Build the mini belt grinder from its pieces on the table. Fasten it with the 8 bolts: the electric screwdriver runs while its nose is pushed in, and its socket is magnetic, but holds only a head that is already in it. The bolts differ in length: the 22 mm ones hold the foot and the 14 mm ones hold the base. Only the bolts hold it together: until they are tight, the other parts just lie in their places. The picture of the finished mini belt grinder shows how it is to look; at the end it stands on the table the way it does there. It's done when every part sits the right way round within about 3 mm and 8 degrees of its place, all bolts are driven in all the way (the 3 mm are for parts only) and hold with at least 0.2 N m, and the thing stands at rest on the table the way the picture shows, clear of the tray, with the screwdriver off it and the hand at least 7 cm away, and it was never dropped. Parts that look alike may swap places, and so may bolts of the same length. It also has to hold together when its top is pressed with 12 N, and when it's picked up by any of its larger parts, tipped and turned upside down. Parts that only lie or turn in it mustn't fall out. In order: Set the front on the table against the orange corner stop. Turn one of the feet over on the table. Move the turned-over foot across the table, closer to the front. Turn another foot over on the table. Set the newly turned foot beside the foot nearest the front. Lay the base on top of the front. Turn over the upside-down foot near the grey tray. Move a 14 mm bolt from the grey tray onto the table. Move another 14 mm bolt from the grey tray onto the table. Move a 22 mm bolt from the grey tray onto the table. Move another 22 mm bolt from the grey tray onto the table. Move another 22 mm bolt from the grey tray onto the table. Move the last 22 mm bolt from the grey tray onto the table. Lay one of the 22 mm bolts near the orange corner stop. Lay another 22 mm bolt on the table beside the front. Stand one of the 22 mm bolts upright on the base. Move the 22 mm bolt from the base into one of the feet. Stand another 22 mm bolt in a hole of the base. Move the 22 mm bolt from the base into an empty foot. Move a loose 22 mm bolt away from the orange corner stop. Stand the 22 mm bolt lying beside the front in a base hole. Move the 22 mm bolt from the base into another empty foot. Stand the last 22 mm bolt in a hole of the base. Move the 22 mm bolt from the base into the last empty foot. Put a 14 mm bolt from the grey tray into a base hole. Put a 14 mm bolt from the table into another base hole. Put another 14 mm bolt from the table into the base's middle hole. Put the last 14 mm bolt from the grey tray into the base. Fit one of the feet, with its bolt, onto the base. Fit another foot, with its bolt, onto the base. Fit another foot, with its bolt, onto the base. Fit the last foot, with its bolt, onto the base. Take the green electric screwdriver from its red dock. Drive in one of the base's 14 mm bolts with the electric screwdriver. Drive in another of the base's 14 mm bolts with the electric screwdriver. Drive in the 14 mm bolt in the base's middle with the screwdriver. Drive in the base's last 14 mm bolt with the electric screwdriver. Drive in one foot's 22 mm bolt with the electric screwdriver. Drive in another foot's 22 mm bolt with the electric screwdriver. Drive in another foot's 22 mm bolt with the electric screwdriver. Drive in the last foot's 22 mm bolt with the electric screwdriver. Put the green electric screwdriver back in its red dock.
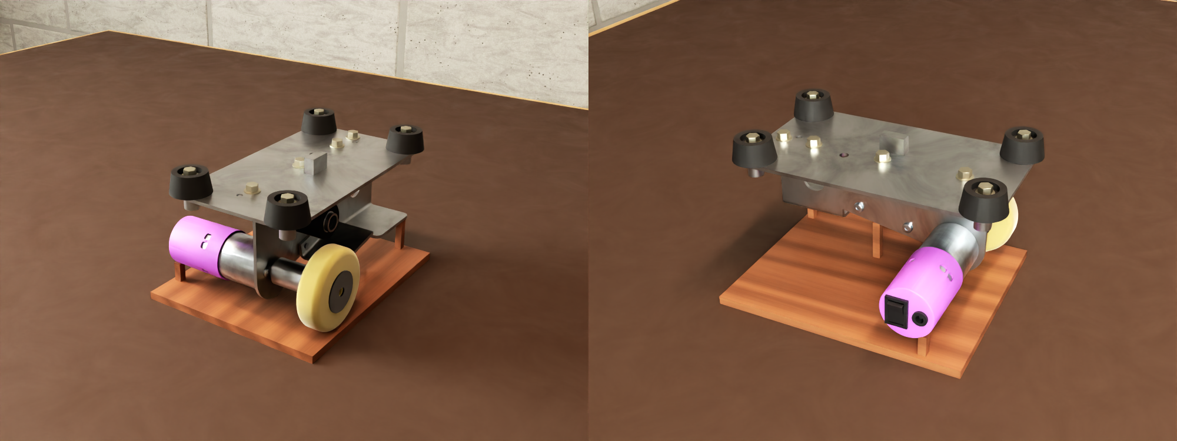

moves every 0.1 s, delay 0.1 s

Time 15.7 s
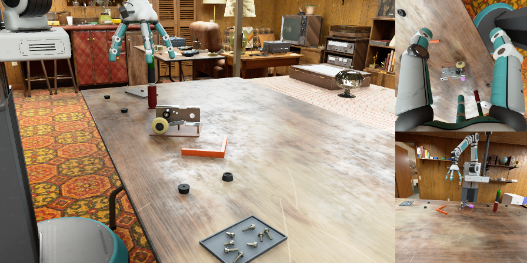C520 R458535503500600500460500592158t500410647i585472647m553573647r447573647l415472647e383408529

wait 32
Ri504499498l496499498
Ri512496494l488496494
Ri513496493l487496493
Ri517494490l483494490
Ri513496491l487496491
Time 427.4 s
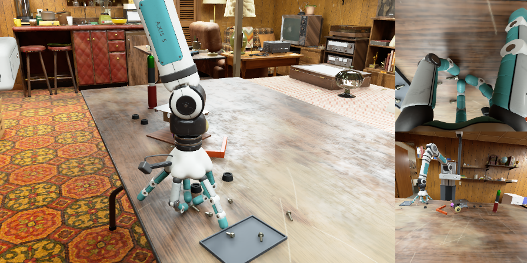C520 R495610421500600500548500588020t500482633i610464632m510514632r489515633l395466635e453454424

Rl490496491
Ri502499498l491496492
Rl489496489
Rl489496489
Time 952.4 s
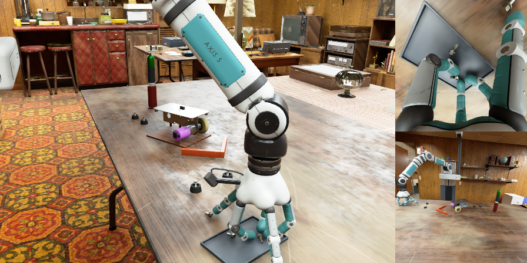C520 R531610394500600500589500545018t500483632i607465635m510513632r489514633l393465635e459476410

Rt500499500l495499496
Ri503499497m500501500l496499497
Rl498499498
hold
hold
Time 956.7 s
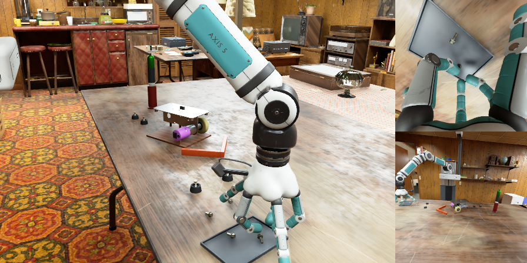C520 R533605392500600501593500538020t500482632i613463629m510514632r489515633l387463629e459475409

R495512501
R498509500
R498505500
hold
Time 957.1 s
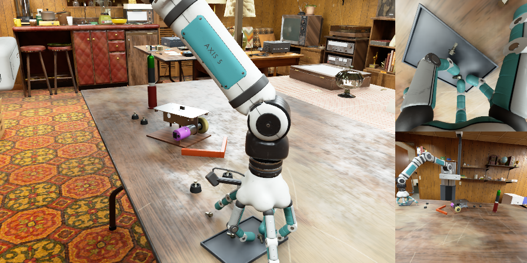C520 R531610393500600501593500537020t500482632i613463629m510514632r489515632l387463629e459476409

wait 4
Rt500500501
hold
hold
hold
Rr500500501
Rt500499501
R500499500t500503500m498498500r502498500
Rt500505500m497496500r503496500
Rt500505500
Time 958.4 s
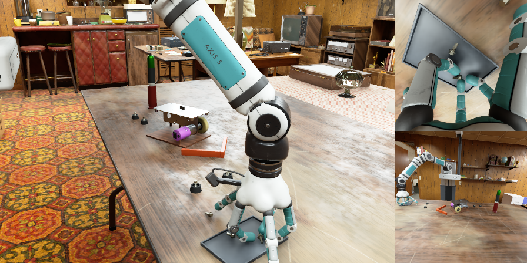C520 R531610393500600501593500537017t500484633i613463629m510514632r490514632l387463629e459477409

Rt500505500m497496500r503496500
Rt500501500m497496500r500500501
Rt500499500m497496500r499500500
Rm497496500
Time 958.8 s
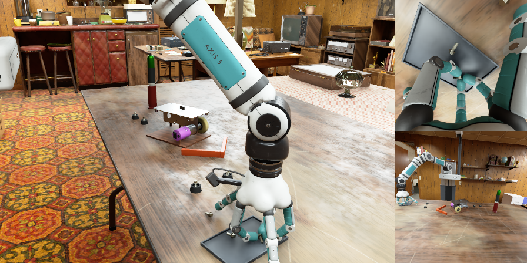C520 R531610393500600501593500537009t500488633i613463629m507509633r492511633l387463629e459477409

Rm497495501
Rm499498501
Rt500503498i498501502m499499498r502498498l501500501
Ri494502505l504501503
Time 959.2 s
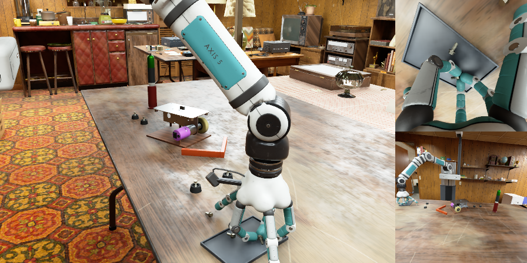C520 R531610393500600501593500537007t500487633i613463629m504505633r491511633l387463629e459477409

Rl505502505
Ri494502505l505502504
Rt500501500i494502505l506502505
Ri494502504
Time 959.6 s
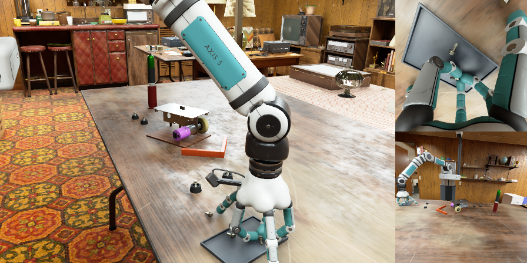C520 R531610393500600501593500537004t500489631i606465635m504505631r492510632l393465634e459477409

R499497501i495502504l505502504
R499495501l504501503
R499495500i497501502
hold
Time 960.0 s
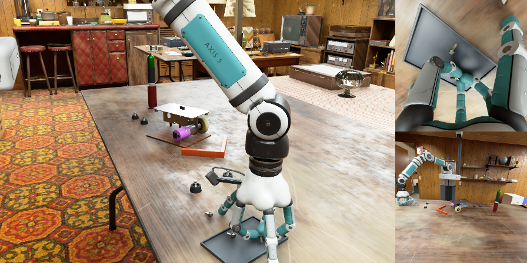C520 R531609393500600501593500537004t500489631i601467638m504505631r492510632l397467637e459476409

hold
hold
Rl501501501
hold
hold
hold
Rl499499499
hold
hold
Rl501500500
hold
Rl502501501
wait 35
R499497501
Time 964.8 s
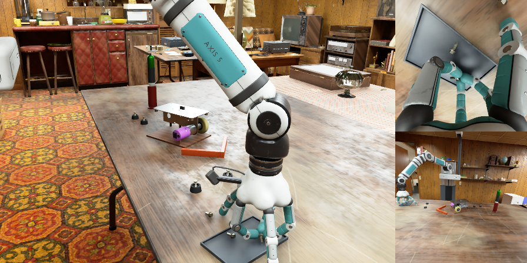C520 R531609393500600501593500537004t500489632i599468640m504505631r492510632l400467639e459476409

R498494501
R497490502
R497485504500497500500
R496481508499493500500
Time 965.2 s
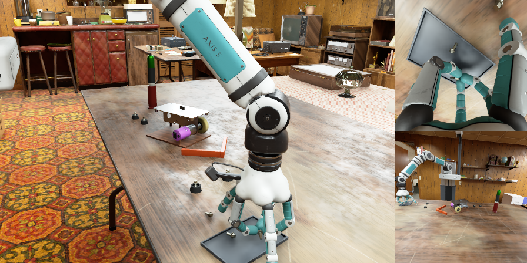C520 R530606393500600501593500537004t500489632i599468640m504505631r492510632l400467639e459474409

R493478514499488500500
R490478519500483500500
R489481523500479500500
R488487527500476500500
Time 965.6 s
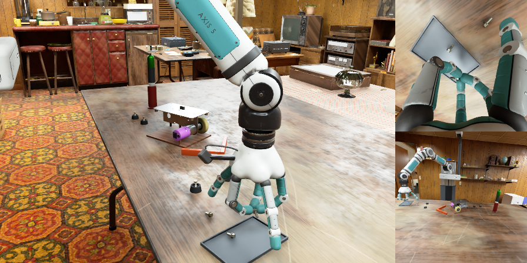C520 R528598399500600500583500556004t500489631i599468640m504505631r492510632l400467639e456464412

R486492531500473500500
R484494532501472500500
R484493532501472500500
R484493531500472500500
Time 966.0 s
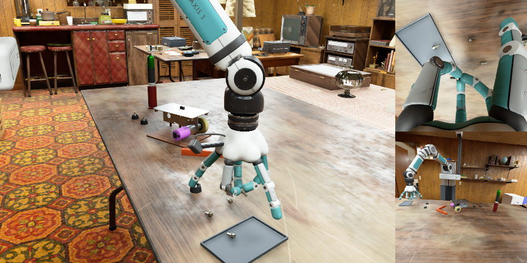C520 R522594412500600500555500584004t500489631i599468640m504505631r492510632l400467639e454456419

R484494532500472500500
R485496532500472500500
R485498531500472501500
R486499530501472501500
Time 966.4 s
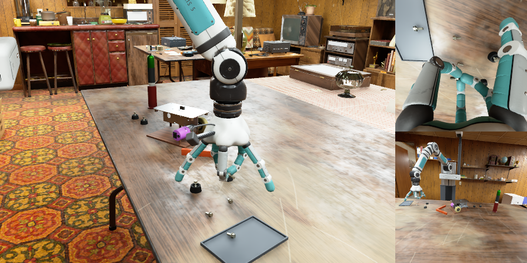C520 R515593426500600500516500599004t500489631i599468640m504505631r492510632l400467639e451451426

R486499530501472501500
R486498530501472503500
R487496530501472506500
R487494530501473509500
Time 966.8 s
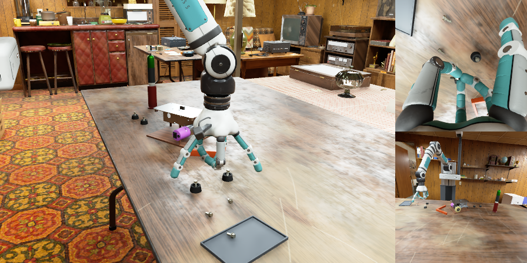C520 R509592439496600500474499596004t500489631i599468640m504505631r492510632l400467639e450448433

R487492529499474511500
R487489528498474512500
R488487528497474512500
R488486528496474512500
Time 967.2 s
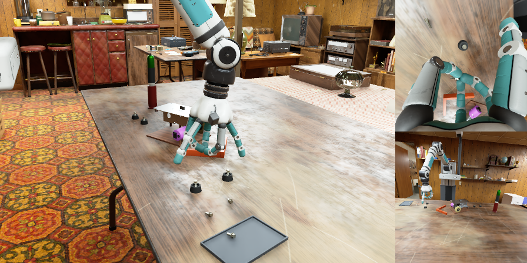C520 R503588451481598494439493579004t500489631i599468640m504505631r492510632l400467639e450449442

R486487529495474511500
R485487529494475510500
R485487530493475510500
R486488530492474509500
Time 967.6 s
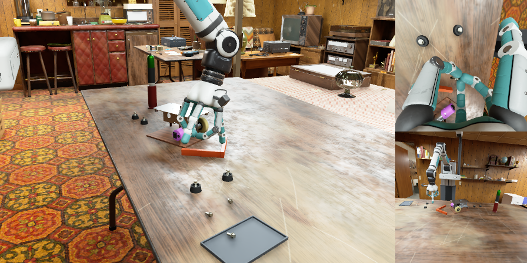C520 R497583463472593476415487551004t500489631i599468640m504505631r492510632l400467639e448451453

R486489530491474508500
R485490530491474507500
R486490530490474506500
R486490530489474505500
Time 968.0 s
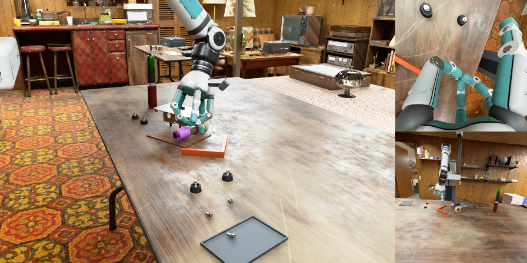C520 R491578476475585454403481517004t500489631i599468640m504505631r492510632l400467639e443454466

R486492529489474504500
R486493529488474503500
R486493529488474501500
R485493530488474500500
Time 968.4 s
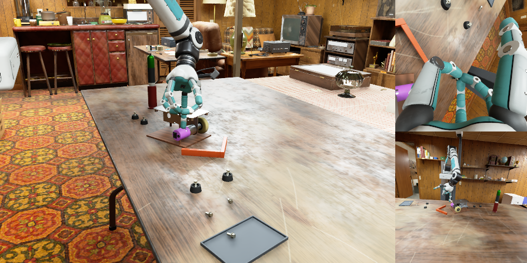C520 R486575489494574433404476482004t500489631i599468640m504505631r492510632l400467639e436456480

R484495529488474499500
R484497529489474498500
R484498528489474497500
R484499527489474496500
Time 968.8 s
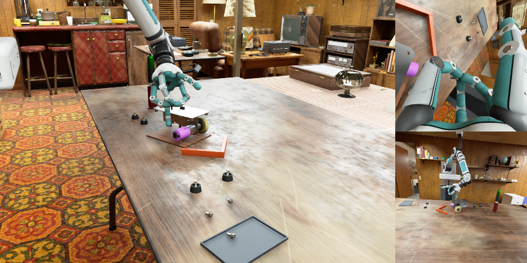C520 R480573502524561425417472452004t500490631i599468640m504505631r492510632l400467639e425459492

R484499527489474495500
R485499527490473494500
R485499526491473493500
R485499526493473493500
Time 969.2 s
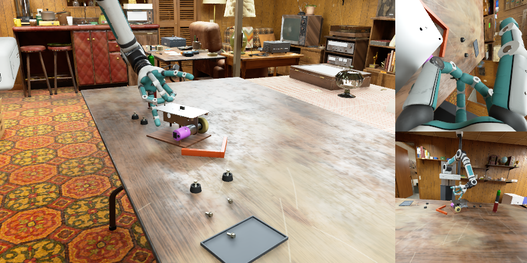C520 R475572512553548430436469430004t500490631i599468640m504505631r492510632l400467639e413461501

R485499526496473494500
R485498527498472496500
R486498529499472499500
R486499529500472500500
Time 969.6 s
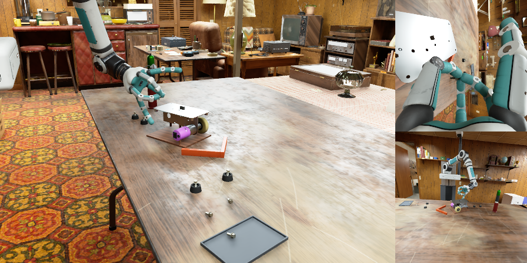C520 R469572527583537459470467410004t500490631i599468640m504505631r492510632l400467639e402459505

R485499528500471500500
R487500524500473500500
R496503519501478500500
R507507513501484500500
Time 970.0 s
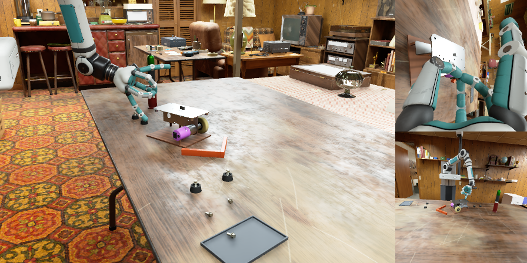C520 R464572538592537490504467406004t500490631i599468640m504505631r492510632l400467639e395455505

R517511507
R521512503
R520510501
R515506500
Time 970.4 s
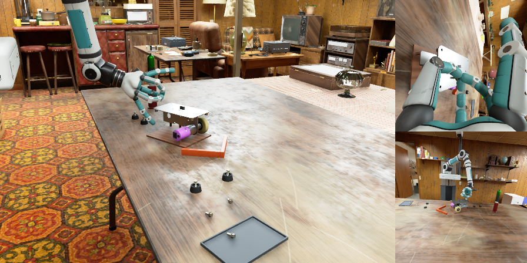C520 R471577544593537504517467407004t500490631i599468640m504505631r492510632l400467639e400458505

R511504499
R507503499
R503501498500499500500
hold
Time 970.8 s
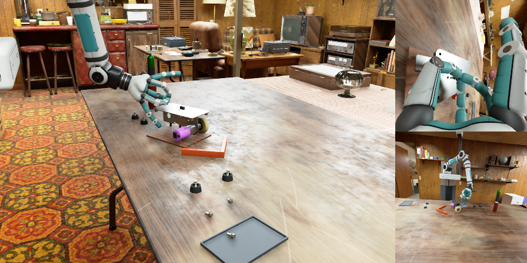C520 R475579544593537504517467407004t500490631i599468640m504505631r492510632l400467639e403461505

hold
R500499499
hold
hold
hold
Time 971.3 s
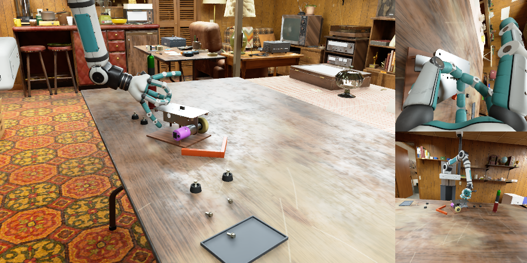C520 R475579544593537504518467407004t500490631i599468640m504505631r492510632l400467639e404461505

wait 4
R501501497
R501503497
R501504497
R500503498
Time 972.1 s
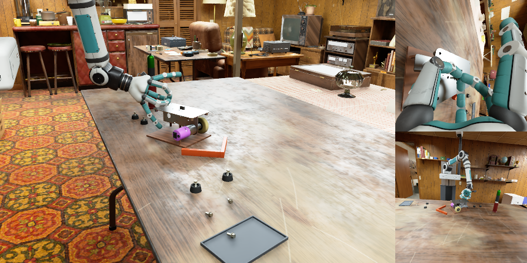C520 R476580543593538504518467407004t500490631i599468640m504505631r492510632l400467639e404461505

R500502499
R499501499
R499500499
hold
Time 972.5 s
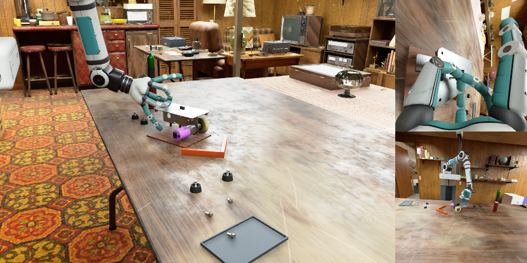C520 R476581543593537504518467407004t500490631i599468640m504505631r492510632l400467639e404463506

R500500499
hold
hold
hold
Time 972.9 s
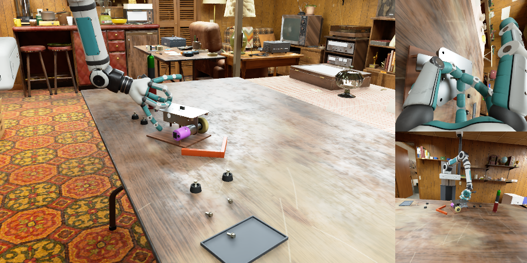C520 R476582543593538504518467407004t500490631i599468640m504505631r492510632l400467639e404463506

R499499499
hold
R500500499
hold
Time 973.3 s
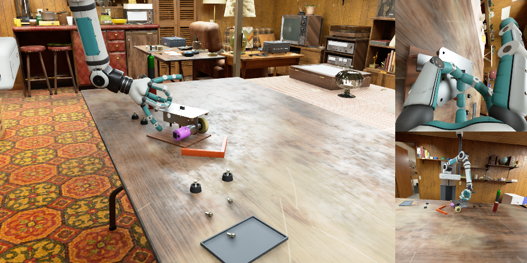C520 R476582543593538504518467407004t500490631i599468640m504505631r492510632l400467639e404463506

hold
R499499499
hold
R499500499
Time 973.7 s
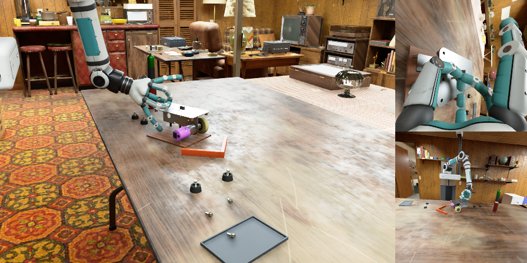C520 R476582543593538504518467407004t500490631i599468640m504505631r492510632l400467639e405463506

hold
hold
R500499498
hold
